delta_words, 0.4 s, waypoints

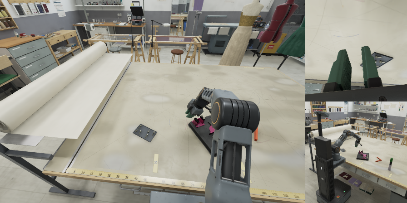R 242 585 562, -31 94 12, 1 13 -99, 19. Base. Camera 1502, 0 64 77, 100 0 0

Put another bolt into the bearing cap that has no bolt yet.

R left 94 down 11 near 12 ccw 22 tipright 12 B500500500
